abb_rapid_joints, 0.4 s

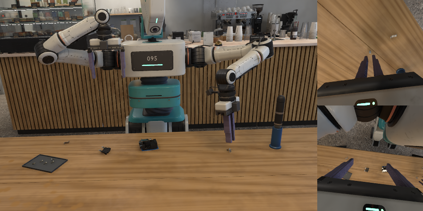R joints 106 49 -52 132 -45 116 -82, 231 -200 301, 0 0 -100, 0 100 0, 128. L joints 113 63 -122 116 -94 75 -76, 428 325 61, 10 10 -99, -79 61 -2, 17. Torso joints 280. Base. Camera 1406 72 552, -94 -4 -33, -3 100 -4
T_ROB_R: MoveAbsJ [106.3,48.6,-52.4,132.2,-44.5,115.7,-81.9], vmax, fine, tool0;
T_ROB_R: g_MoveTo 128.0;
T_ROB_L: MoveAbsJ [112.5,62.5,-122.5,115.7,-94.4,75.4,-75.8], vmax, fine, tool0;
T_ROB_L: g_MoveTo 16.9;
Set_torso [279.8];
Set_base [0.0,0.0,0.0];

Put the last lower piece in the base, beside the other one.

T_ROB_L: MoveAbsJ [112.1,62.6,-122.5,116.3,-95.7,75.2,-84.0], vmax, fine, tool0;
